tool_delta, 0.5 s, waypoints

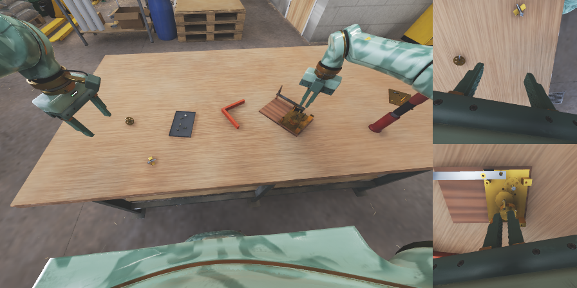R 359 402 453, -2 100 -4, 82 -1 -57, 11. L -353 325 285, 0 100 0, -23 0 -97, 70. Base. Camera 508, 0 84 54, 100 0 0

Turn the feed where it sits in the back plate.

R502500502500500494500 L500500500 B500500500
